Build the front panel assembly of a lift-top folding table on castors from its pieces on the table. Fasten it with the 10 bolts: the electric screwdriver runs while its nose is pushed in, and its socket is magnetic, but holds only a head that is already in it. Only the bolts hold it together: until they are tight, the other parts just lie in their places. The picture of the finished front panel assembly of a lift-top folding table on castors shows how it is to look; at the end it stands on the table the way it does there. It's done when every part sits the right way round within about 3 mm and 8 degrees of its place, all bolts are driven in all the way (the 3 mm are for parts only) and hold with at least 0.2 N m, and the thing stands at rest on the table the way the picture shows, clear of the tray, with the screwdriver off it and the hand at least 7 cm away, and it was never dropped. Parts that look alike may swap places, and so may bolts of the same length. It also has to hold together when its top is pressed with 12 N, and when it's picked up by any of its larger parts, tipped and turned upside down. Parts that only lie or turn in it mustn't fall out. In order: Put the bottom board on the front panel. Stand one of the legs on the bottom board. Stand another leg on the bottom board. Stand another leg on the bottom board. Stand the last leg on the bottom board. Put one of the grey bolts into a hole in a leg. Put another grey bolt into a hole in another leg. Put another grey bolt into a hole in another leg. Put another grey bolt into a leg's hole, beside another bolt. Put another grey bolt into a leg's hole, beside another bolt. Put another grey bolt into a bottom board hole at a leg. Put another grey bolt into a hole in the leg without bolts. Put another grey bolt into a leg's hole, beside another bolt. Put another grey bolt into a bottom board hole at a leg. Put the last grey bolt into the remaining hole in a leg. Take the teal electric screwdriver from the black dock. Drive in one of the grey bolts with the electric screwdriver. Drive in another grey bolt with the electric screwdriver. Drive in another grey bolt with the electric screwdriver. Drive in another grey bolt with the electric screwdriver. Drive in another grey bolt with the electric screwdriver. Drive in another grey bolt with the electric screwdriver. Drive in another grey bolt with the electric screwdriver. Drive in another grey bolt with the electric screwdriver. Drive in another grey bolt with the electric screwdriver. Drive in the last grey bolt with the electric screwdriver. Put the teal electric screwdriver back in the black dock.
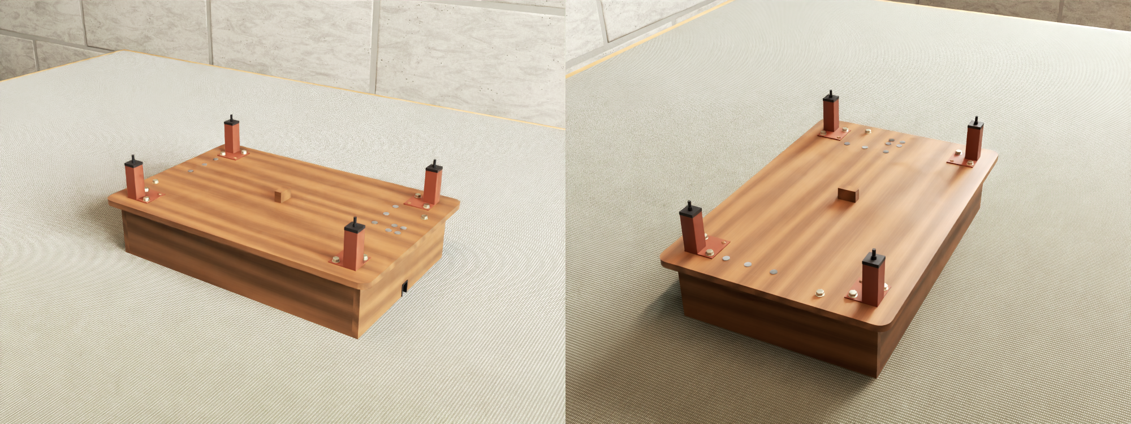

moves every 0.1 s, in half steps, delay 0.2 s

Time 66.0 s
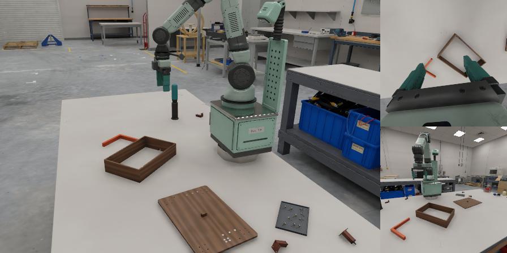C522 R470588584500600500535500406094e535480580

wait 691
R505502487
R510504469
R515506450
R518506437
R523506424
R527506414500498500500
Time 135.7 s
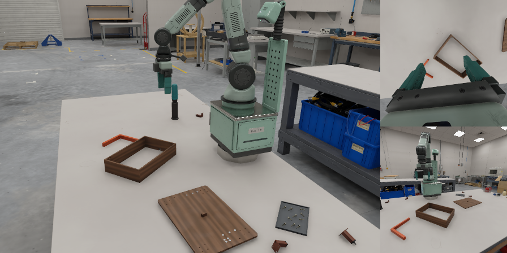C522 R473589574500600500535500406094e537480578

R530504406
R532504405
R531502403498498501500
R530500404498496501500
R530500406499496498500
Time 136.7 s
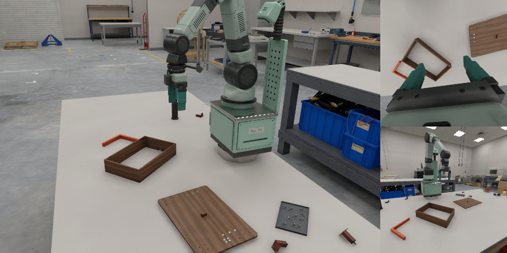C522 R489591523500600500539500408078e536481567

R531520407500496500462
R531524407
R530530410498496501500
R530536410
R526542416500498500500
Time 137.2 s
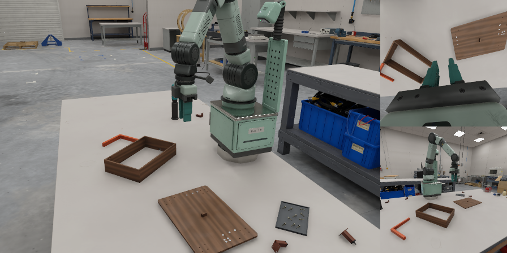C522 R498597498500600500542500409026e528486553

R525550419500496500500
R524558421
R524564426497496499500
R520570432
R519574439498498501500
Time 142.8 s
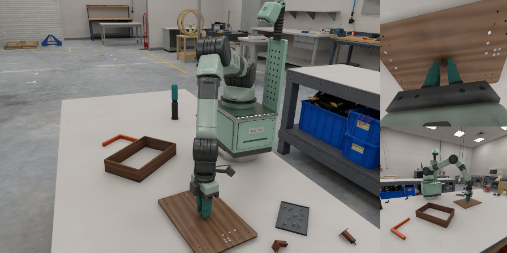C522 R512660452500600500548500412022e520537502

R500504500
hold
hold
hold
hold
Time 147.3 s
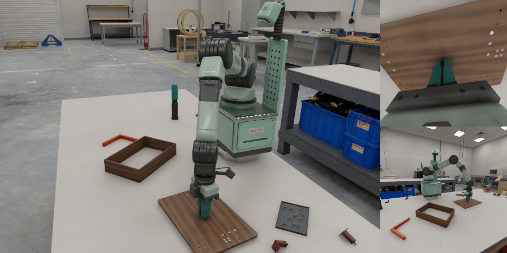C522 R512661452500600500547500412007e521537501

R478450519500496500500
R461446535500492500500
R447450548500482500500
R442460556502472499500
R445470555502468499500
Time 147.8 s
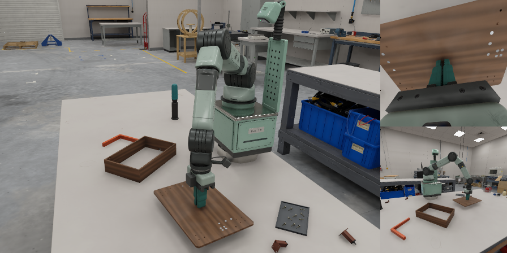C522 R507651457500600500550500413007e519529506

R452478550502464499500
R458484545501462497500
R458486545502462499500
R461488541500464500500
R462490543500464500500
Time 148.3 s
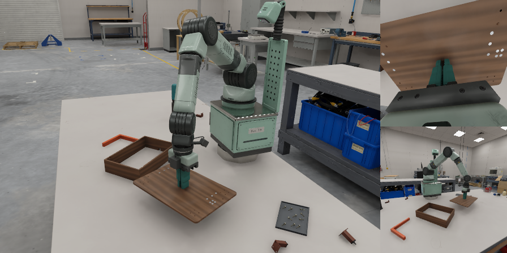C522 R492644472501600501577500436007e506520521

R463492545502464499500
R466492546502462499500
R466494546502462499500
R465494544502464499500
R467494543500464500500
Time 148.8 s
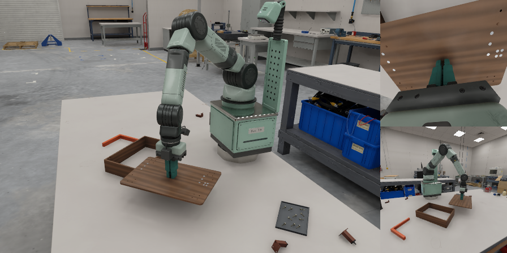C522 R482641484501600502595500468007e497518531

R467494545500464500500
R469496549503462501500
R469496549503462501500
R467498549502462499500
R469498549502464499500
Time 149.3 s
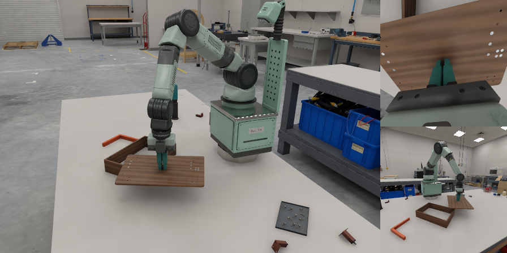C522 R474640497500600503600500503007e491516542

R471498548501464502500
R472498550501464502500
R472498552502462499500
R472498550502462499500e480502553
R472498550500464500500
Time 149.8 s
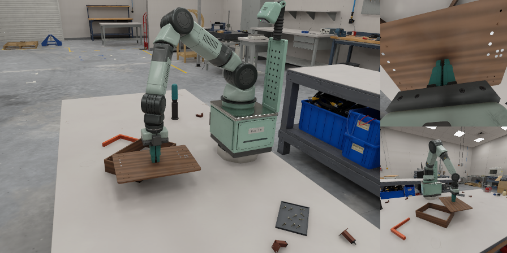C522 R465640511498600504592500539007e486516554

R472498552501464502500
R474498551501462502500
R474498551501462502500
R473498558500464500500
R469496564502466499500
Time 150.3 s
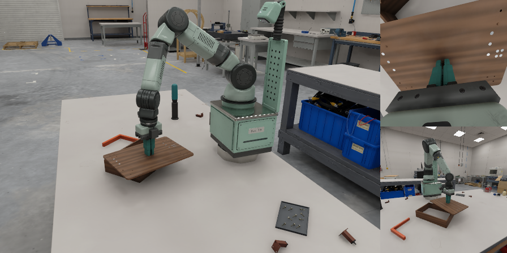C522 R458640525496600504572500569007e482516567

R469496568501472502500
R469496568501478502500
R474498560500486500500
R481502546500492500500
R487508534
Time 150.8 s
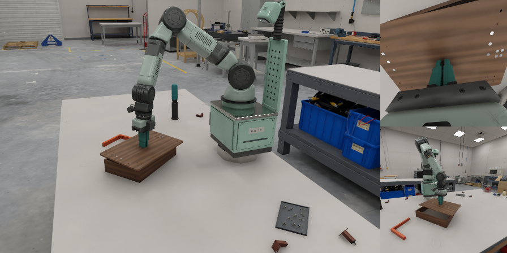C522 R450639542495600503551500586007e481516582

R491514524
R496516511500500500500
R500516504
hold
R500502500
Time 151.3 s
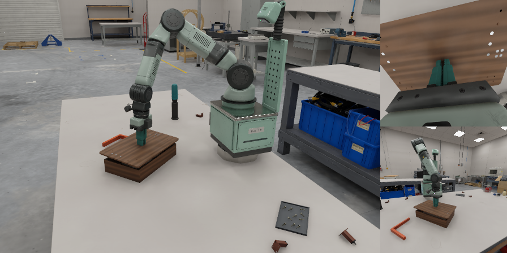C522 R447643549495600503548500587007e480519585

hold
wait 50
R500500500500498500500
R498500501501498502500
R498502501501498502500
R500504500
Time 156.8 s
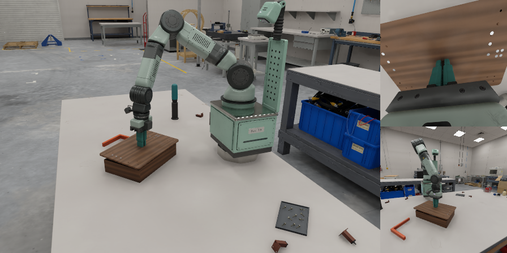C522 R447644549495600503548500588007e480519585

R500506500
R500506500
R502506499
R502504499
R504500498
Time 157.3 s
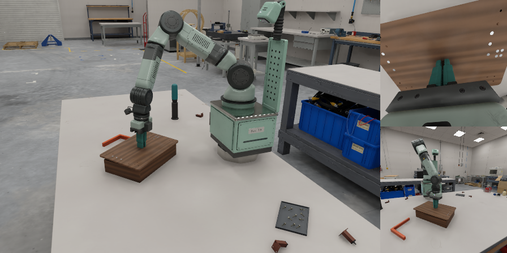C522 R447645549494600503547500588007e479520584

R504498498
R504498498
hold
R502500499
R500502500498498496500
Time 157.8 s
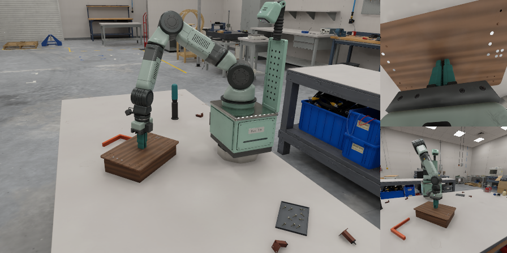C522 R448646549494600503548500588007e479520583

R500504500498498495500
R500504500496500495500
R500504500
R500504500498500496500
R500504500498500496500
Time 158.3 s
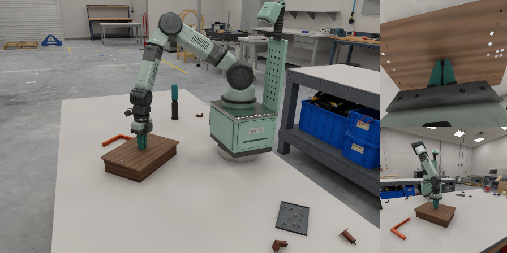C522 R448647549497600501547500588007e478522586

hold
R498504501499500498517
hold
hold
hold
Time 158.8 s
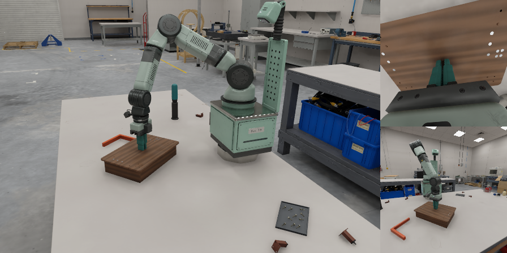C522 R448648549500600500547500588016e477524588

hold
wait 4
Re507484466
hold
hold
hold
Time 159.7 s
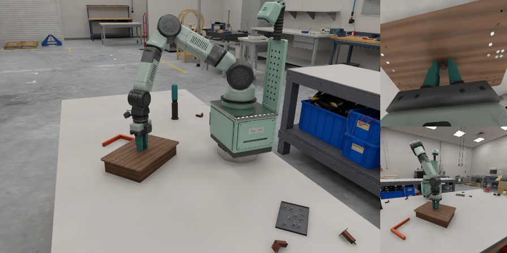C522 R448648549500600500547500588024e478522584

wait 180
R500498500
R505486496
R510468493
R527468482
R547480468
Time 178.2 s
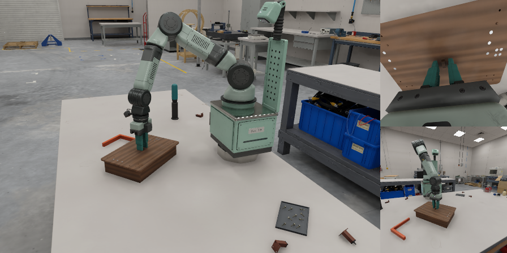C522 R449645548500600500547500588024e479519584

R566492456499500498500
R578496448497500497500
R585500445496502495500
R587502444495502493500
R588504442494502492500
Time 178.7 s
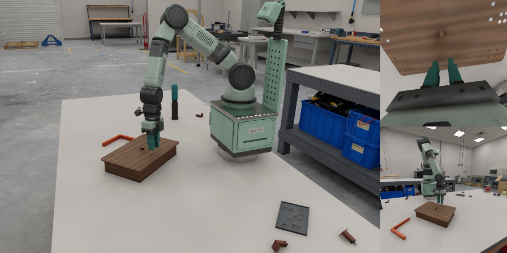C522 R467642536501600498548501588024e485512573

R588502442491504491500
R590502441491506491500
R587500440491508491506
R589500439491510491500
R589500439491514491500
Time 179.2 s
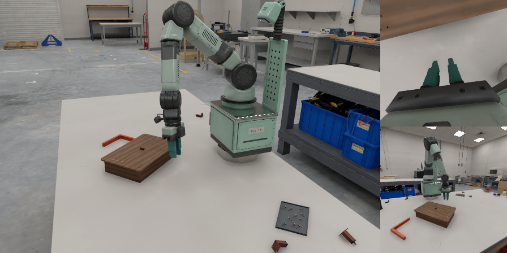C522 R491643520509599491552503585024e490510558

R589500439491514491500
R587500440490512493500
R588502437491512495500
R584502439493514494500
R585500440496514495500
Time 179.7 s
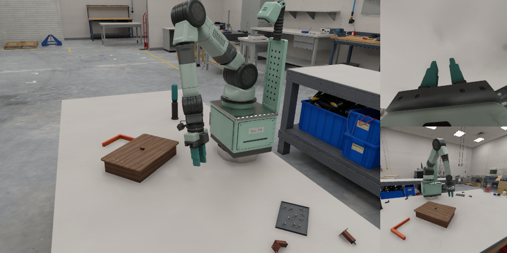C522 R515643503513597482562506578030e502508538

R587500440497512497500
R585500440497512499500
R583502441499512498500
R582504442500512500500
R585504440503512501500
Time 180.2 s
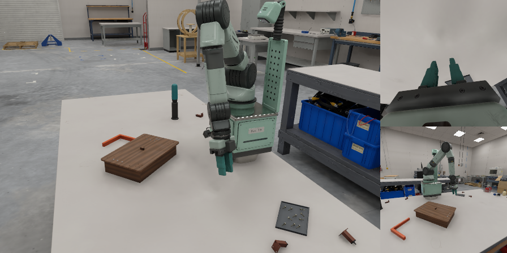C522 R538643487514596477572506569030e523508520

R586504442503512503500
R586504442505512502500
R583504441506510504500
R579504441508510503500
R578506444508510503500
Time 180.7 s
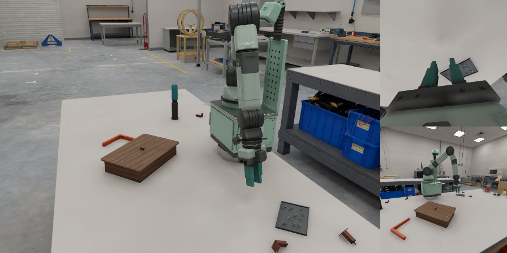C522 R561644470509598480579505561030e549511509

R582506442509508505500
R582506442511506504500
R581508440511504504500
R583510439511502504500
R584512439508500503500
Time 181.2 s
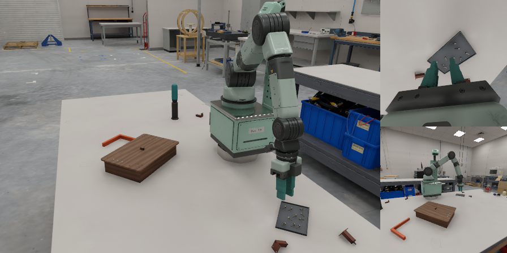C522 R583646454504599489583503556030e568520503

R581512440508500503500
R583514441508498503500
R578516444505498502500
R574520445505500502500
R564520452
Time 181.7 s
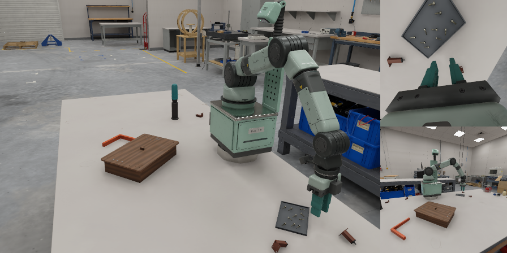C522 R606650438501600497582501557030e581538497

R553518461502498499500
R545518467500498500500
R534518474500500500500
R525520482
R515522489
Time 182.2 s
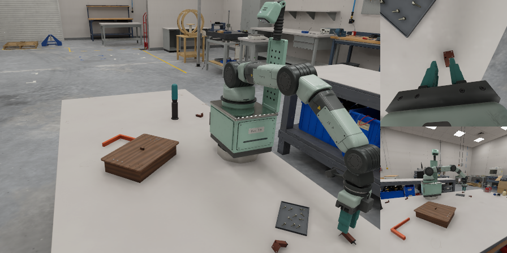C522 R619655429500600500582500557030e588556494

R509524496
R503522501
R499514503
hold
hold
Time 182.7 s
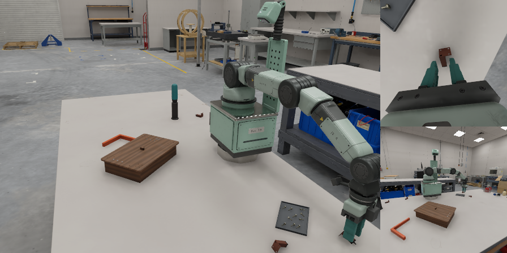C522 R622661427500600500582500557030e591567494

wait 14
R501502502500500500493
R499506503
R498508505
R498510505
R497510503
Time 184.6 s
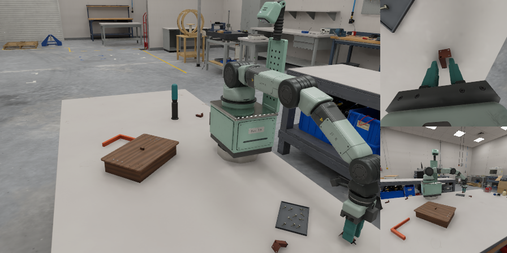C522 R621661428500600500582500557023e590566494

R497512503
R497510503
R499506503
R498502501501500502477
hold
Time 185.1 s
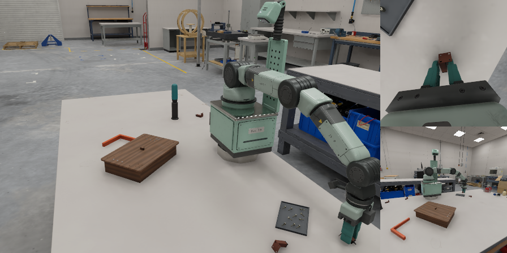C522 R621664429500600500582500557023e590567494

hold
hold
hold
hold
hold
hold
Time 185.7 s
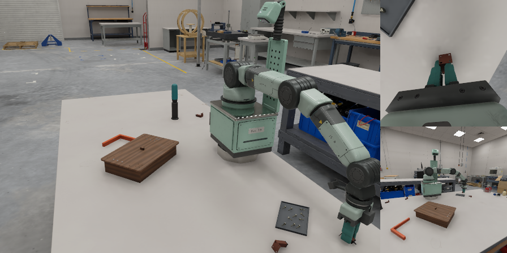C522 R621664429499600500582500557012e591567494

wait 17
R500498500500502500500
R497492508500506500500
R494488516500514500500
R491492519500524500500
R492498521500534500500
R494500520500536500500
R494500516500536500500
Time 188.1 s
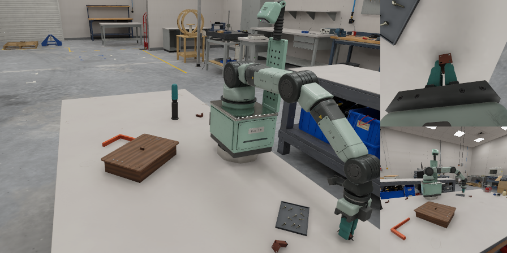C522 R619663432500600500589500545012e591559495

R496500515500538500500
R494500516500538500500
R493498514500538500500
R493500514500536500500
R494500516500536500500
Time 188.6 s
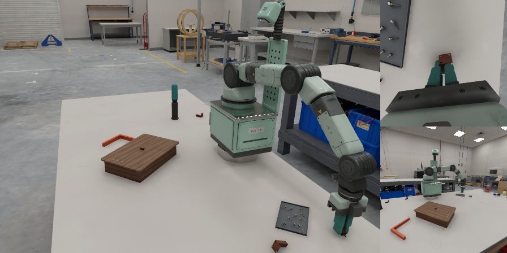C522 R618663437500600500599500510012e592554496

R496498515500536500500
R493500514500536500500
R494500516500538500500
R494500516500538500500
R496500515500538500500
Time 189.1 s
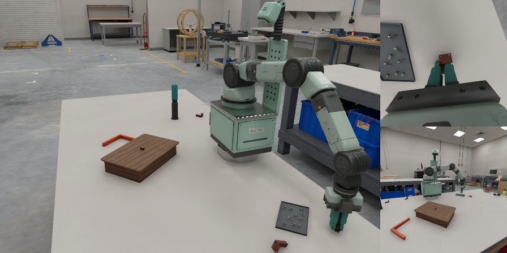C522 R616663441500600500597500476012e594550498

R494500516500536500500
R493500514500536500500
R495500513500536500500
R495500513500536500500
R494498516500538500500
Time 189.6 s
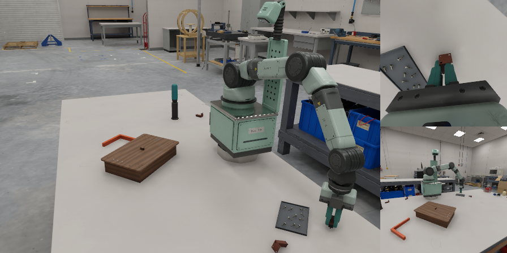C522 R614663445500600500582500443012e597546500

R493498518500536500500
R492500521500530500500
R492502521500524500500
R492508517502516499500
R497510508
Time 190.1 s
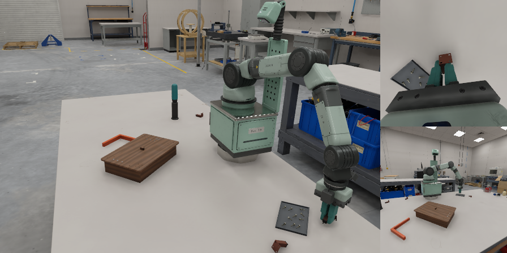C522 R612662450500600500560500420012e599543503

R499506503500500500500
R500502500
hold
hold
Re483498492
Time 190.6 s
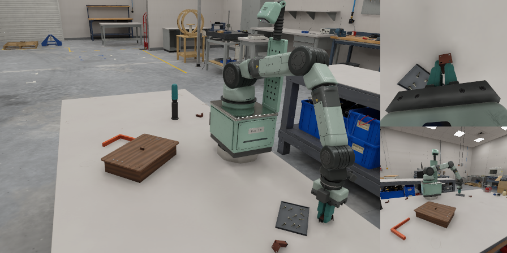C522 R612664451500600500556500417012e599543503

R500500500500500500515
R499500498500500500510
hold
R500500500
hold
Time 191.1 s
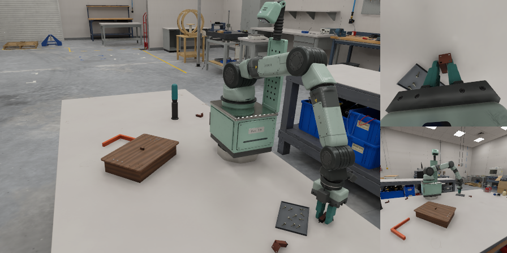C522 R612664451500600500556500417022e597543502

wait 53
R500494500
R496478500500502500500
R491460500498508496500
R490446502498520490500
R492440506500530485500
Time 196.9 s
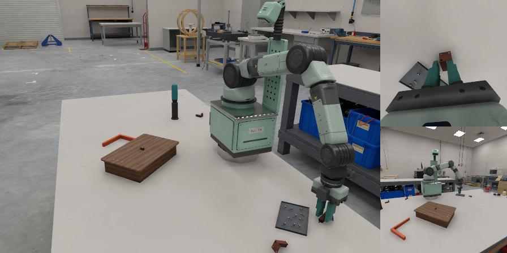C522 R611659451501600500554499416022e596539502

R492446508500538480500
R493454510499542478500
R496458511501542478500
R497462508504542479500
R495464509504542479500
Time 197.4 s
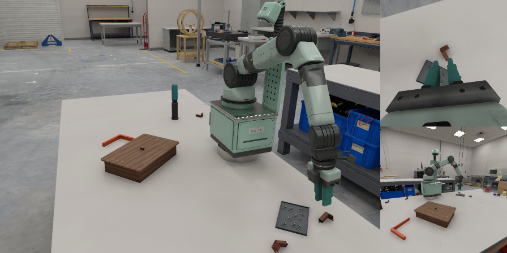C522 R609645454518598496521492403022e584524505

R496464511503542477508
R496462511503542477500
R495462509503542477500
R496460511505542476500
R493452514504540474500
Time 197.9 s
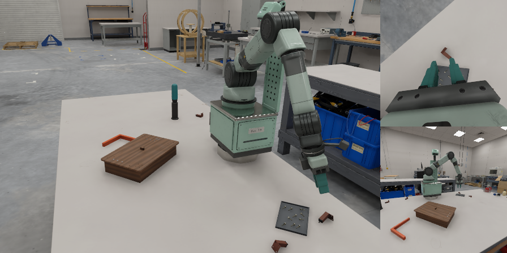C522 R608635456536593487479494402030e569514507

R491440519503536472500
R489442520503524472500
R493472505503500472500
R499504492504478474500
R503530483502462479500
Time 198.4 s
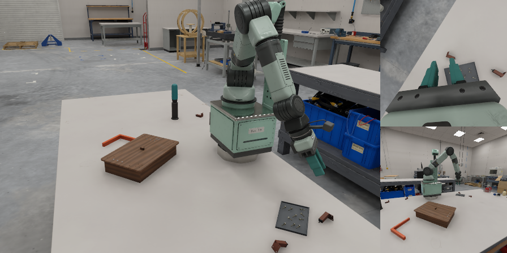C522 R606623460553582480456506410030e547509511

R507542482500454485500
R505544482497452488500
R504540485495454489500
R504540485493454488500
R504542485493454488500
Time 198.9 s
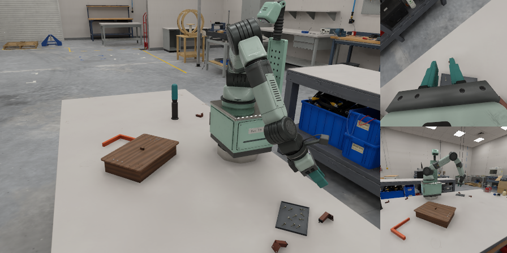C522 R607632455568573505497509400030e544527499

R505544487493454490500
R505546487495454489500
R505548487497454488500
R506550489499460487500
R508550492500468491500
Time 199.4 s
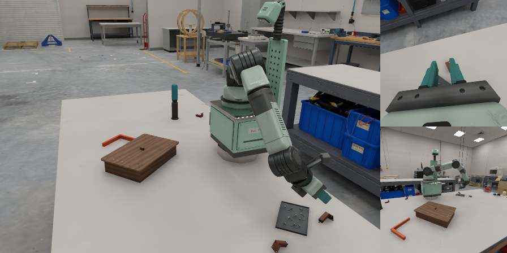C522 R608644451568566531540502408030e548550490

R508544494502480495500
R507534497501490497500
R507528501499496498500
R505520502
R505514502500500500500
